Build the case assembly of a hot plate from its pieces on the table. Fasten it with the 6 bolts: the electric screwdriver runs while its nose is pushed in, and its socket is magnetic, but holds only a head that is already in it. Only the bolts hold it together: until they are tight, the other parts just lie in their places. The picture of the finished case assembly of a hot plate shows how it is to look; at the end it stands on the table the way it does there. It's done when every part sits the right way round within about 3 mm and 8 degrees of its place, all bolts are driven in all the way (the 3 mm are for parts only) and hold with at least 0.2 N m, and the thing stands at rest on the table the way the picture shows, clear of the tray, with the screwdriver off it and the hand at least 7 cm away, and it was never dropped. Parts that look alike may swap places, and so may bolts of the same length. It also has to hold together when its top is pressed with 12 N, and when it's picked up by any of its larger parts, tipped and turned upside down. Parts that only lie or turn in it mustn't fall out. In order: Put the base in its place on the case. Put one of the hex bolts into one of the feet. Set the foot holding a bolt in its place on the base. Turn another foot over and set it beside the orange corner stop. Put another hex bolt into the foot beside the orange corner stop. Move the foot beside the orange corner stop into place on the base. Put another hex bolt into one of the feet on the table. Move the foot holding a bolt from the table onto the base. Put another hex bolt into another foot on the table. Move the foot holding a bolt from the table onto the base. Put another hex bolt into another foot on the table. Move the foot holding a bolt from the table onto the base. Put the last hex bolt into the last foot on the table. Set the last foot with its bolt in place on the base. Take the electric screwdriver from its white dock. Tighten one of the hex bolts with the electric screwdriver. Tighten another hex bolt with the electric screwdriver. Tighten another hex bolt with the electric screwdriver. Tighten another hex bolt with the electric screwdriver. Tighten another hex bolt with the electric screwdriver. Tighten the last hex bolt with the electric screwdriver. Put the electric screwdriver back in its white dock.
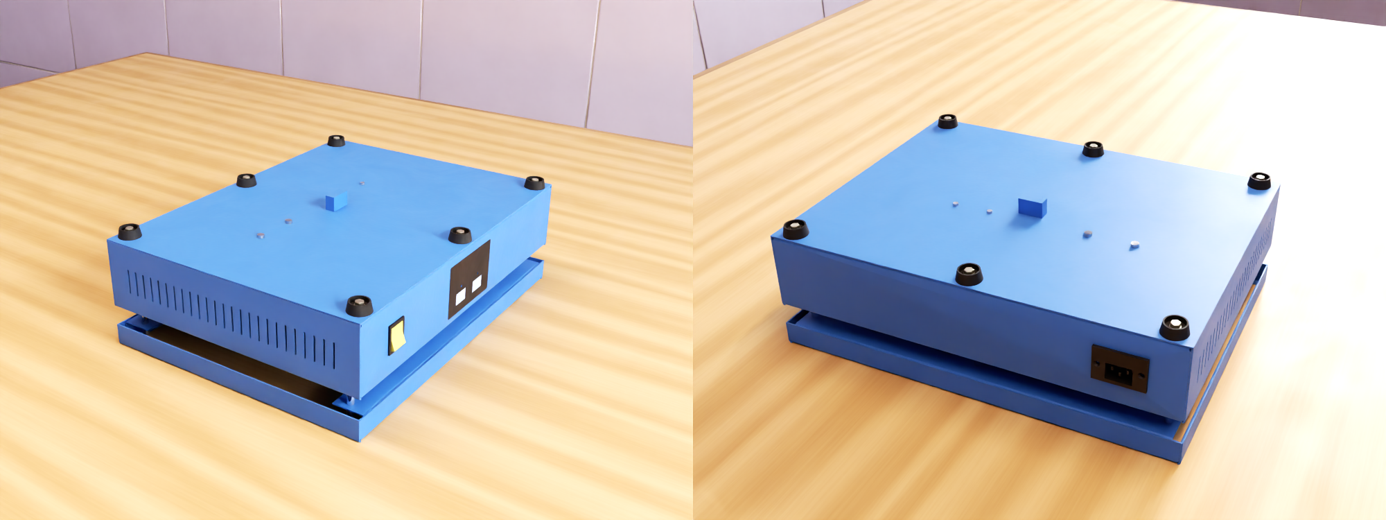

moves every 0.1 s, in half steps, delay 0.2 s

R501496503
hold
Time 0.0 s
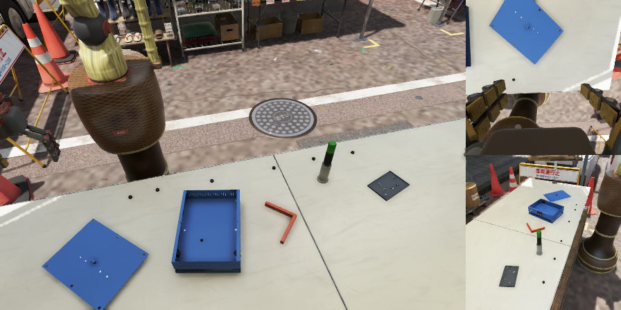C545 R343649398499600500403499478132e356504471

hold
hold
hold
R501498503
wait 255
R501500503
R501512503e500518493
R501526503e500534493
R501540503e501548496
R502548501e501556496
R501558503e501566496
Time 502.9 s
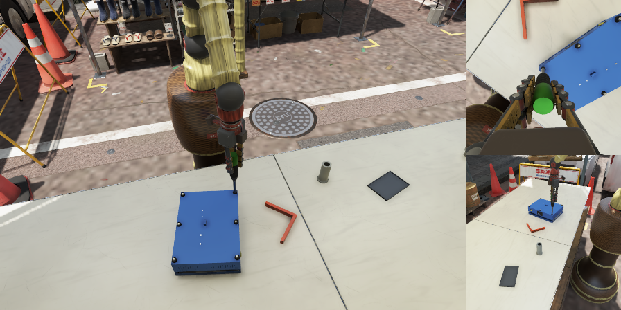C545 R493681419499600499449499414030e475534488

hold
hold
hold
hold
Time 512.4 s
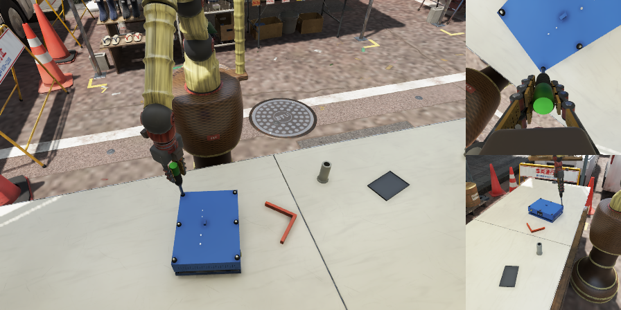C545 R444681410496598518448513415030e453542477

R500510507
hold
hold
hold
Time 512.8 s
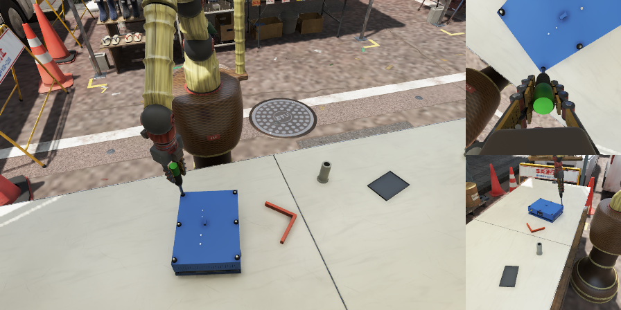C545 R444681410496598518448514415030e453543476

hold
hold
hold
hold
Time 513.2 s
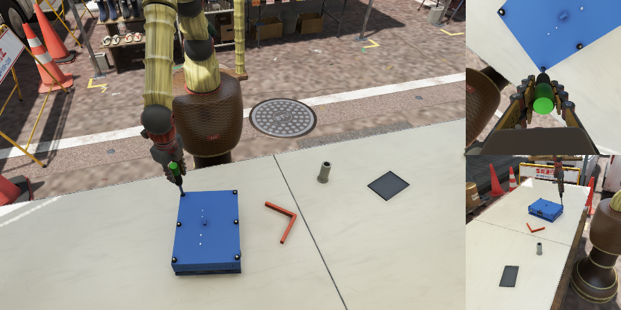C545 R444681410496598518448514415030e453543476

hold
R499508512496500499500
R497506522487500498500
R496506531481500496500
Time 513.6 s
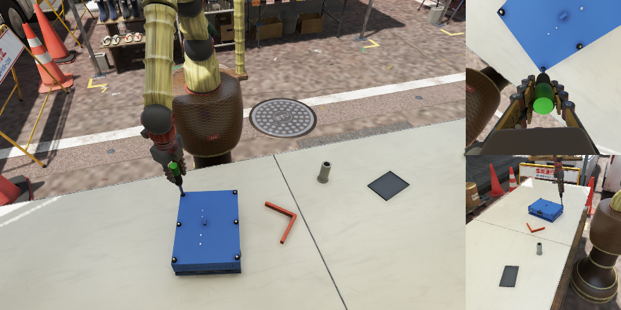C545 R444681410496598518448513415030e453543476

R495508535478500497500
R496510531481500496500
R496510527485500497500
R496512519491500499500
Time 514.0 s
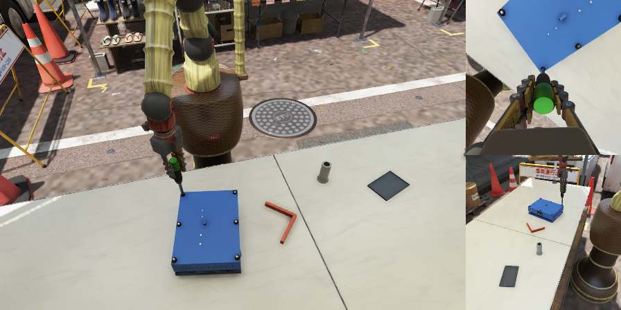C545 R443680415498600505449503414030e453538484

R499512512496500499500
hold
hold
R500510507
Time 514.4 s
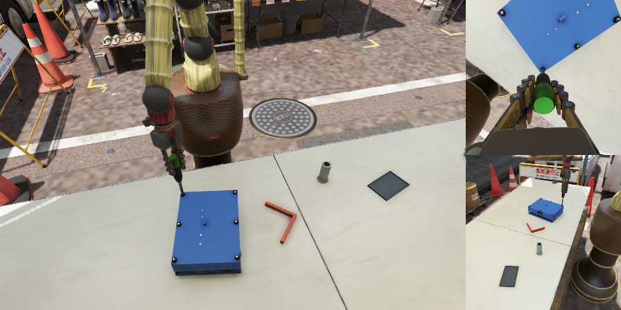C545 R443680418499600499449498414030e453535490

hold
R500508507
hold
R501510506
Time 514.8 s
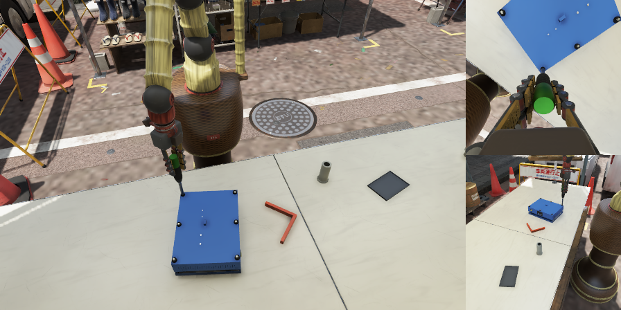C545 R442680418499600499449498414030e452534490

hold
hold
hold
hold
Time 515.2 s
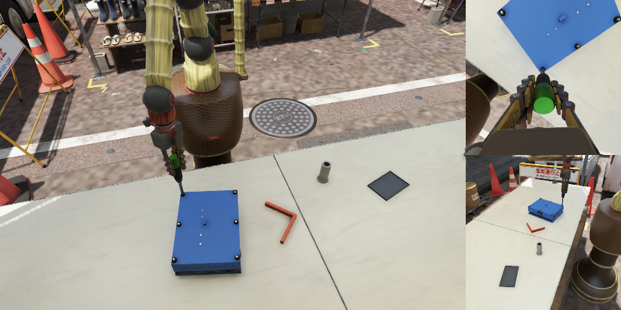C545 R443680418499600499449498414030e453534490

R498510506
hold
hold
R501510506
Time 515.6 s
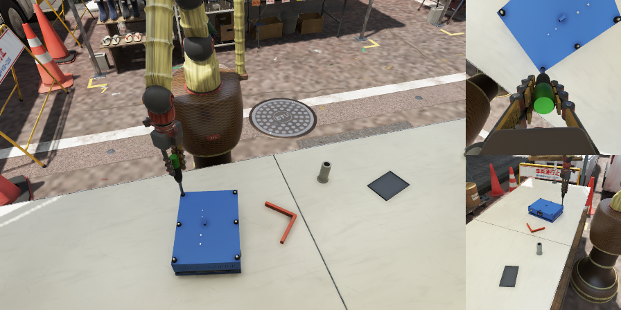C545 R442681418499600499449498414030e452535490

hold
hold
hold
hold
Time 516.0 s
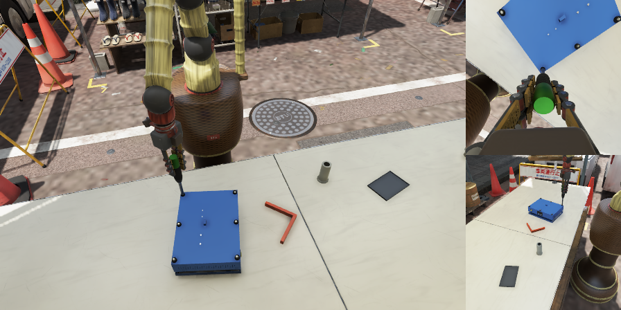C545 R442681418499600499449498414030e452535490

hold
R501510506
hold
hold
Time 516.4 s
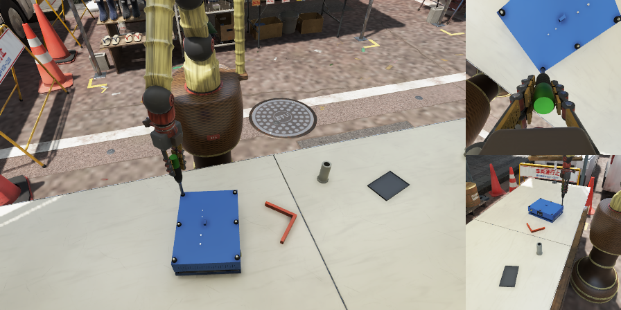C545 R442681418499600499449498414030e452535490

hold
R498510506
hold
hold
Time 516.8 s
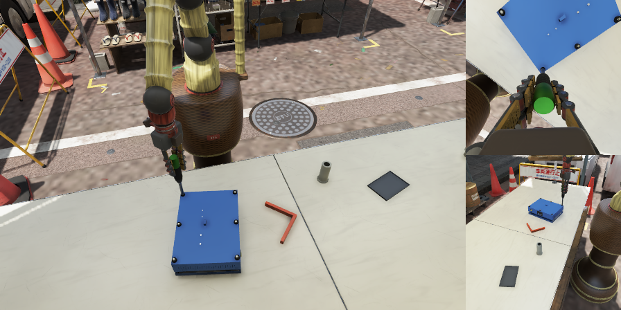C545 R443681418499600499449498414030e452535490

R501510506
hold
R501510506
hold
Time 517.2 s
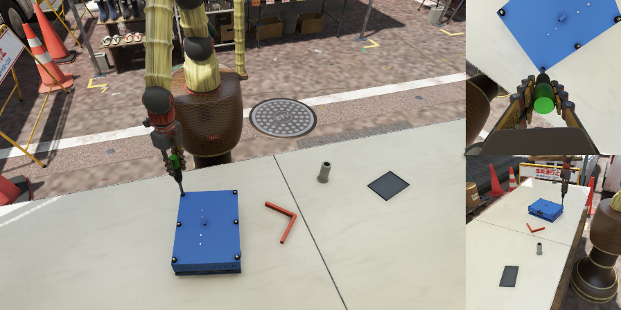C545 R442681418499600499449498414030e452535490

hold
hold
hold
hold
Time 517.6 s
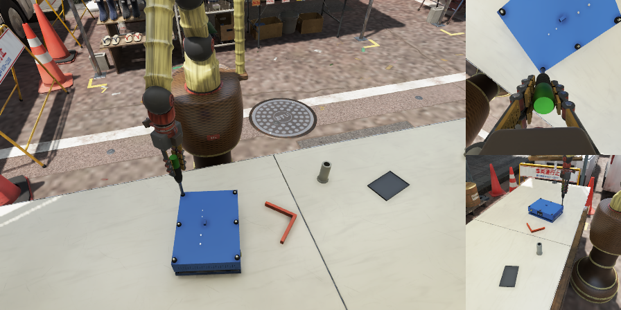C545 R442681418499600499449498414030e452535490

hold
hold
Re502520501
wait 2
R500500507
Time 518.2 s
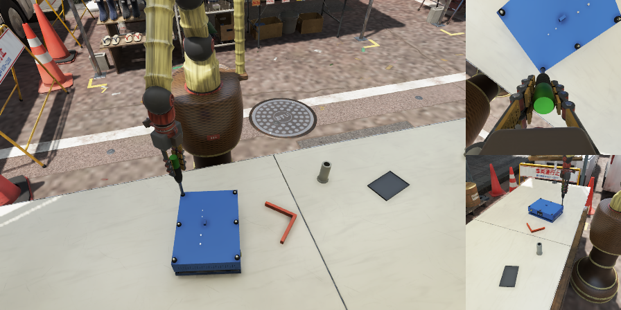C545 R442681417499600499449499414030e453536491

R501486503
R501466496
R504454481
R508456447
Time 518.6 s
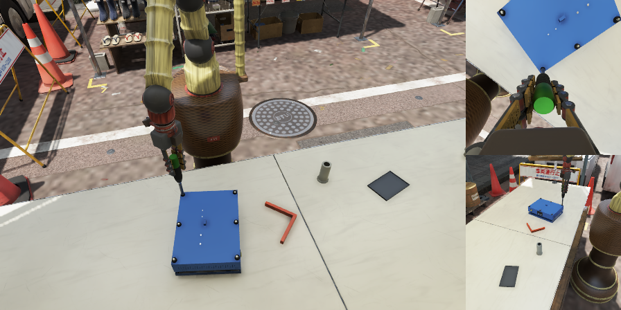C545 R442680418499600499449498414030e453535493

R509478416
R511496396
R512500391
R511498403
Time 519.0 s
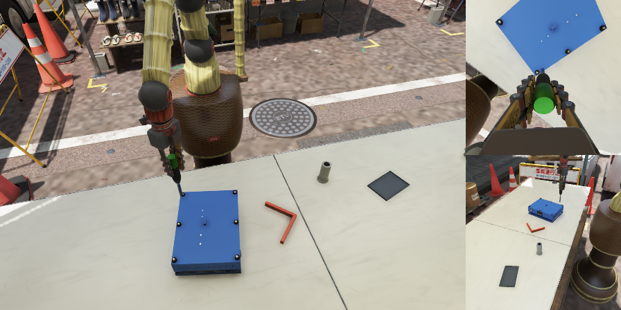C545 R444674405499600500449499414030e453539485

R509496424
R507498451
R504502473
R501502491
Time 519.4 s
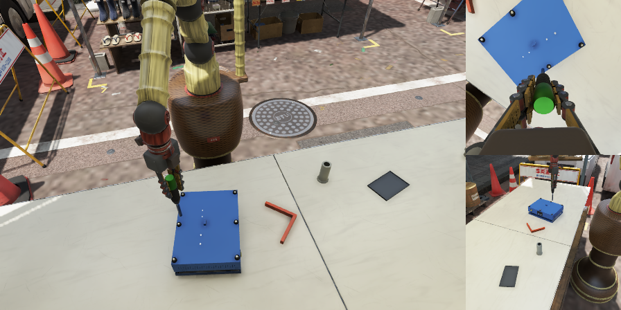C545 R445674388499600500449499414030e454545476

R501498498
hold
hold
hold
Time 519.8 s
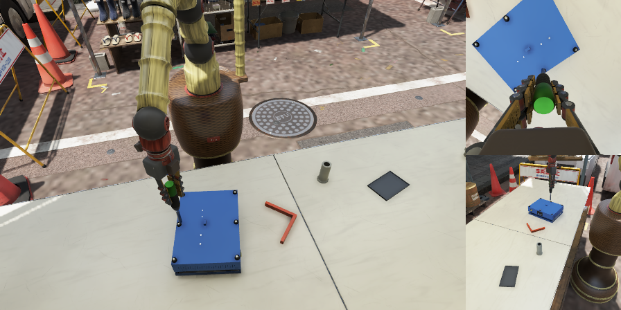C545 R446676384499600499449498414030e454547473

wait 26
R500494500503500499500
R497494493
R493496485508500498500
R488500482517500497500
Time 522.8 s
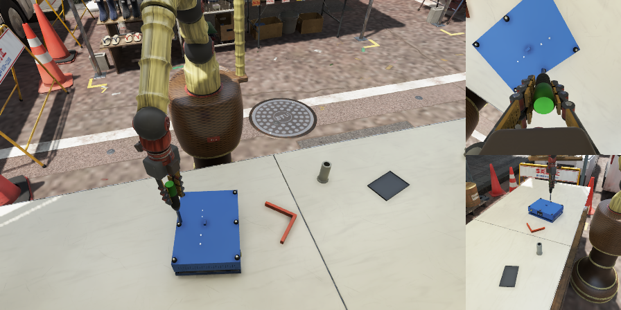C545 R446675384499600500449499414030e453548472

R486502478519500496500
R487506476518500498500
R491506484513500499500
R496504495507500500500
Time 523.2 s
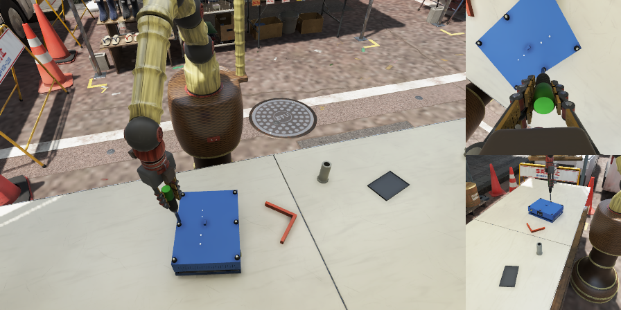C545 R443676379501599511449510415030e451557463

R498502503
R500500507
R501500506
R503500502
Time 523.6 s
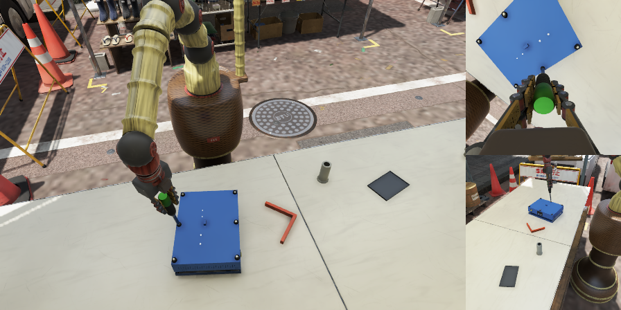C545 R442678378501599516449514415030e451560460

R502500501
hold
hold
hold
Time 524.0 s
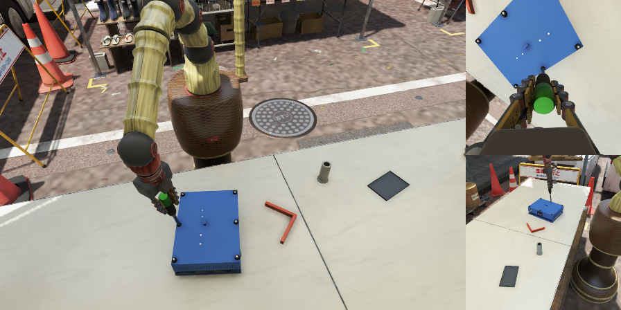C545 R442679378501599516449514415030e451560460

hold
hold
hold
hold
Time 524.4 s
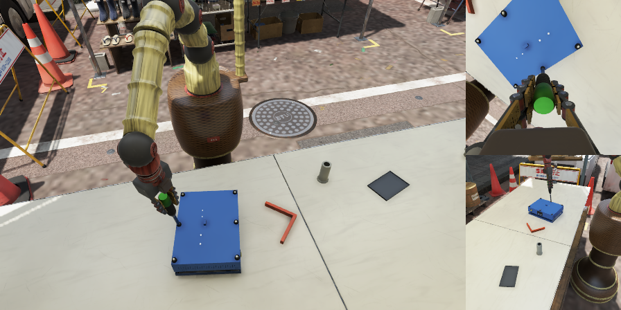C545 R442679378501599516449514415030e451560460

hold
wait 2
R501490503
hold
R502490501
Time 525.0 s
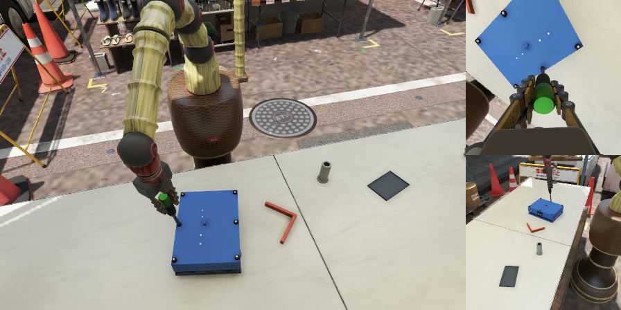C545 R442679378501599516449514415030e451560460

R503496502501500498500
hold
hold
hold
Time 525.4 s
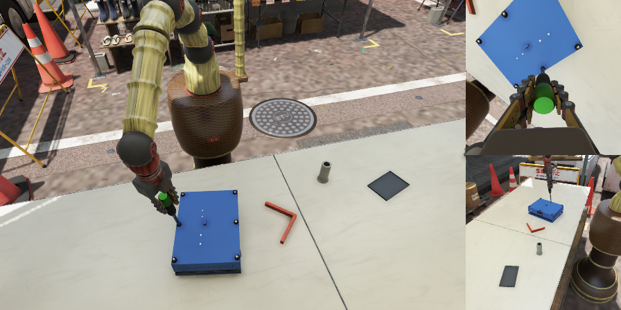C545 R442679378502599516449515415030e451560460

R501494503
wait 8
R502500504
R501506506
R501510506
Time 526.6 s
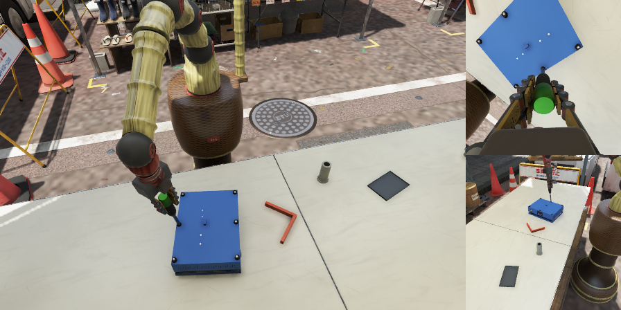C545 R442679378502599516449515415030e450560460

R501510506
R503512507
hold
R502508504
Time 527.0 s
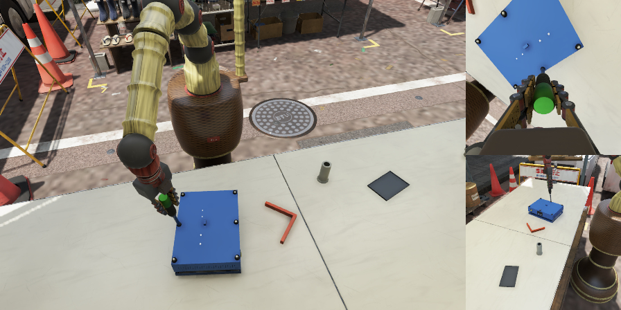C545 R442680378502599516449515415030e450561459

R502508504500500500500
R501510506
hold
hold
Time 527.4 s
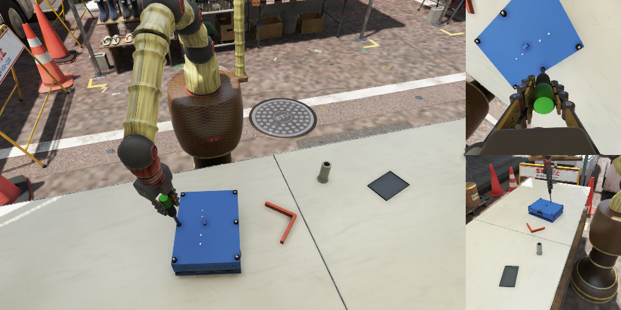C545 R442681378502599516449515415030e451561459

R503510507
hold
hold
R501510506
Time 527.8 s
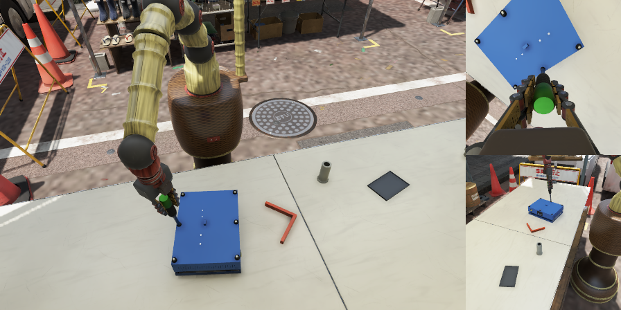C545 R442681378502599516449515415030e451561459

hold
hold
R503510514492500502500
R505510525484500501500
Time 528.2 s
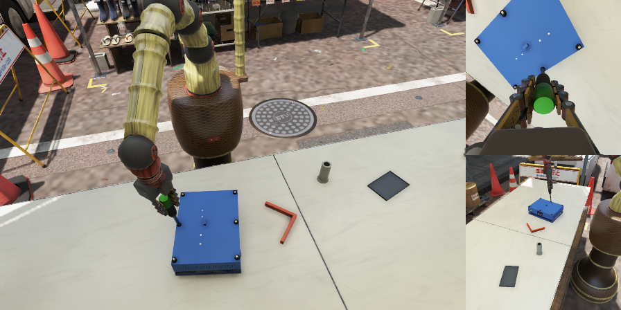C545 R442681378502599516449515415030e451562459

R504510532479500502500
R504510532479500502500
R504512529483500503500
R503514524487500501500
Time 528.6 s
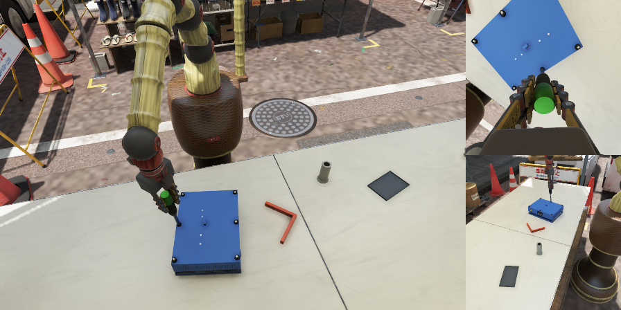C545 R443680382500600506449505414030e452553467

R501514516493500500500
hold
R501514506
R501512506
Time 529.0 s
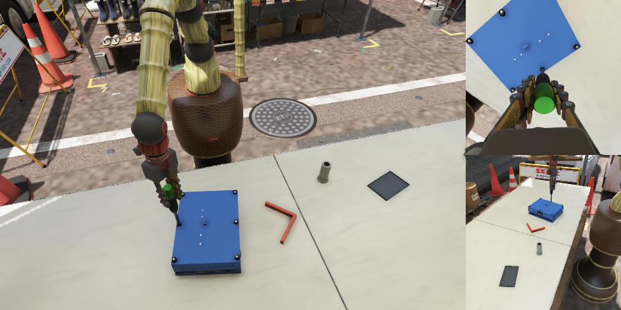C545 R443680385499600498449497414030e452549471

hold
hold
R501510506
hold
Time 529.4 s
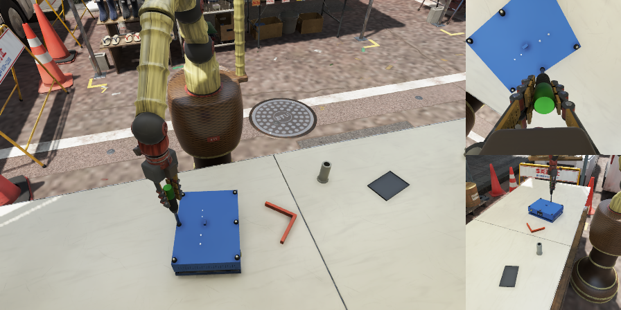C545 R443680385499600498449497414030e452549471

hold
R501510506
hold
hold
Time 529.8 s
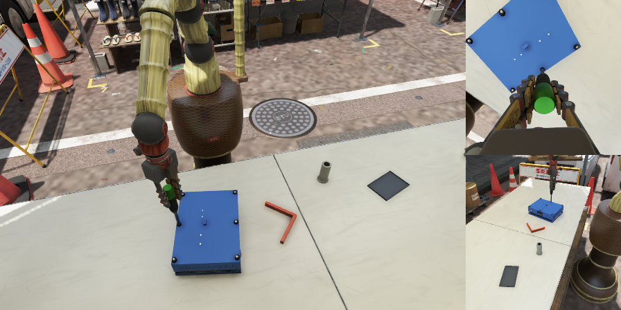C545 R443680385499600498449497414030e452549471

R501510506
hold
R501512506
hold
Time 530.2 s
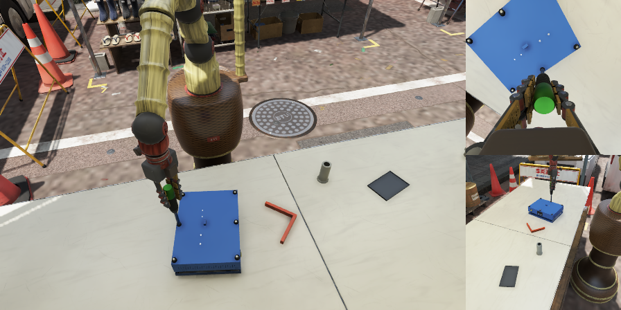C545 R443681385499600498449497414030e452549472

hold
hold
hold
hold
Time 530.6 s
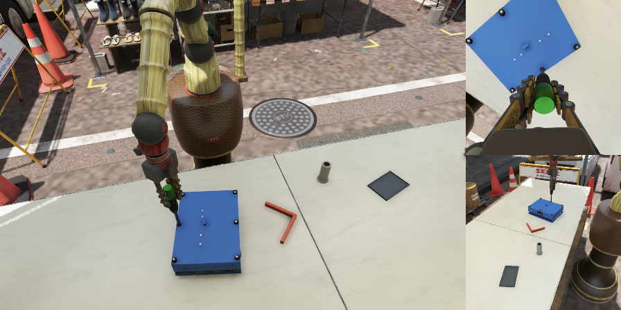C545 R443681385499600497449497414030e452549471

hold
hold
hold
hold
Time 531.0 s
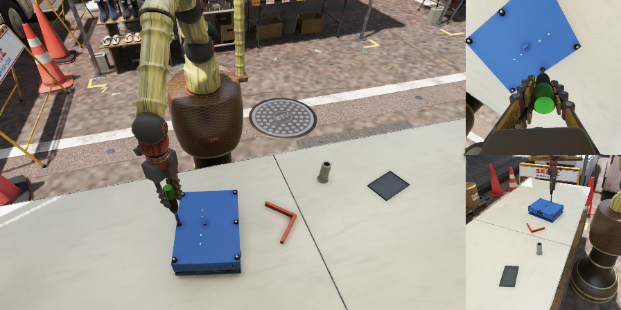C545 R443681385499600498449497414030e452549471

hold
R501512506
hold
hold
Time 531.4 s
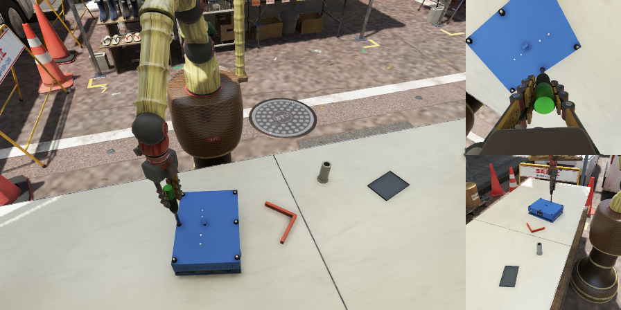C545 R443681385499600497449497414030e452549471

R501510506
hold
hold
R501512506
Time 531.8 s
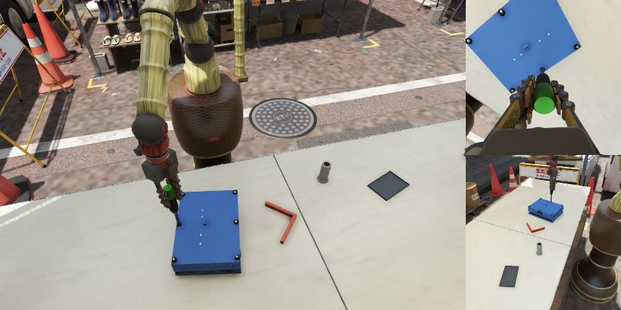C545 R443681385499600497449497414030e452549471

hold
hold
hold
hold
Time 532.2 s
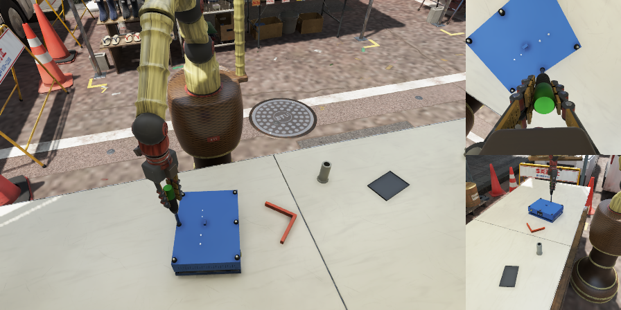C545 R443681385499600497449497414030e452549471

hold
R501510506
hold
Re501522496
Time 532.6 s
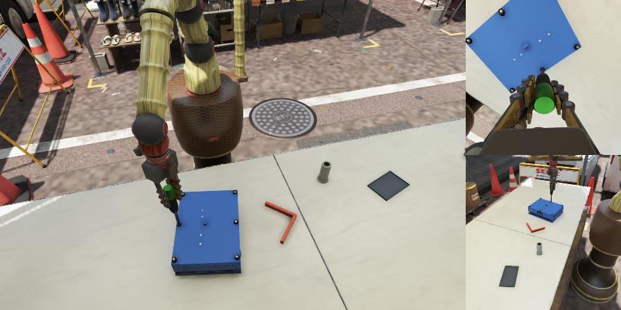C545 R443681385499600497449497414030e452549471

hold
R501504506
R501494506
R501478498
R502460489
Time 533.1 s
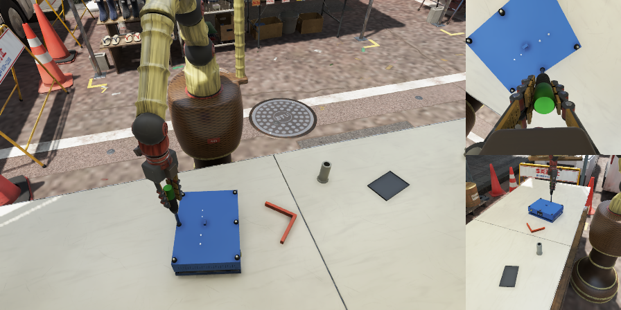C545 R443681385499600497449497414030e452551473

R506452463
R510464429
R511488403
R510500390
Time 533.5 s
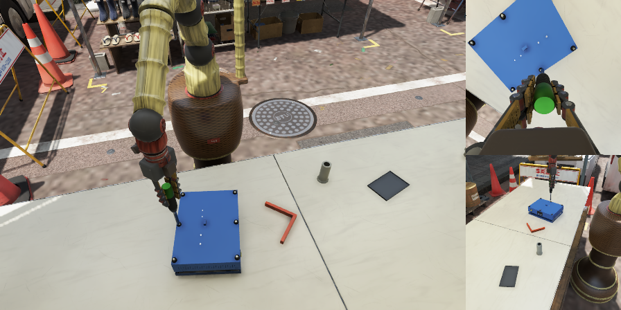C545 R444674380499600498449498414030e453552470

R511500396
R511498413
R512496437
R508498464
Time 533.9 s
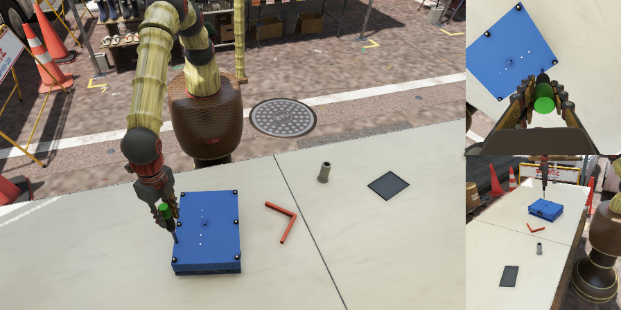C545 R446675358499600500449499414030e453566456

R504500483
hold
hold
hold
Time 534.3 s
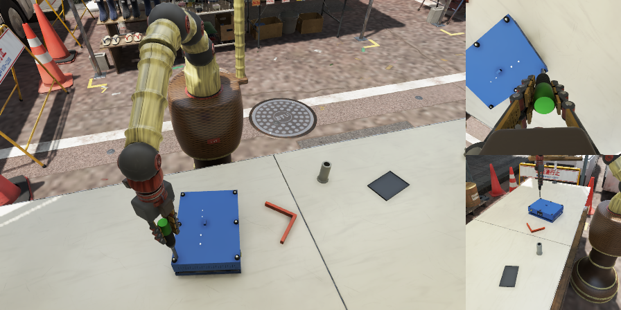C545 R447676351499600498449498414030e454571452

hold
hold
hold
hold
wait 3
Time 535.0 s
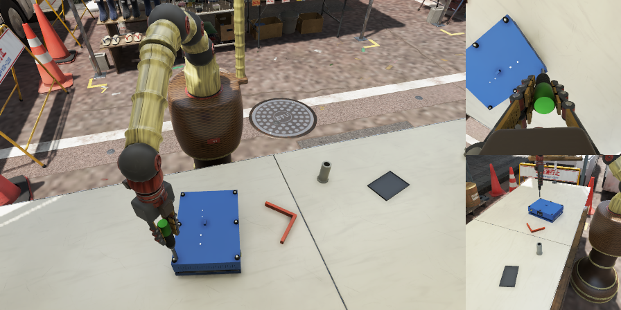C545 R447676351499600498449498414030e454571452

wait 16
R499494504
R495494504499500497500
R484494506498500492500
R472496510497500486500
R463498511499500484500
R464500509499500484500
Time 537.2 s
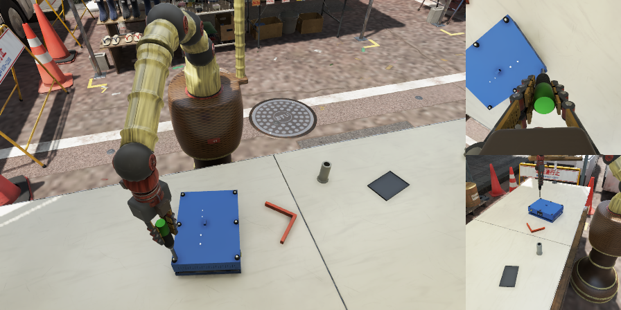C545 R444676351504600497449500414030e450571453

R475502505498500489500
R489504505499500494500
R499502504
R502500504
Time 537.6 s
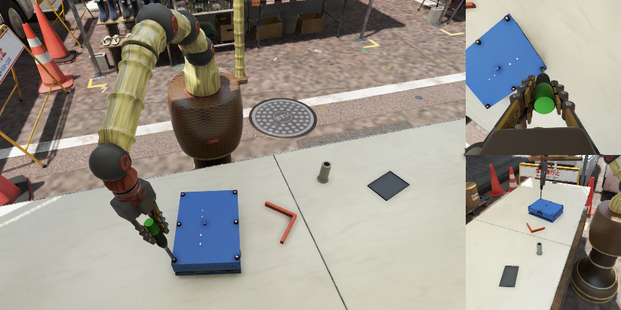C545 R438678352512599496449503414030e445571453

R502498504
R499498504
hold
hold
